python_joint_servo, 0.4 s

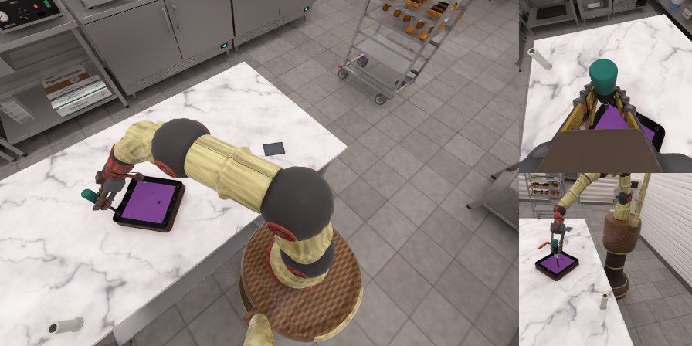R joints -22 16 66 52 68 39 -108, 649 430 234, 15 69 -71, 98 -22 -1, 34. Torso joints 312. Base. Camera 31 155 1026, 38 -30 -88, -62 -78 1
arm.servo_j([-0.391, 0.280, 1.148, 0.901, 1.182, 0.675, -1.877])
arm.gripper.move(0.034)
torso.move(0.312)
base.move(0.000, 0.000, 0.000)

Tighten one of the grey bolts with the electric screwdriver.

arm.servo_j([-0.368, 0.315, 1.174, 0.869, 1.217, 0.655, -1.922])
arm.gripper.move(0.020)
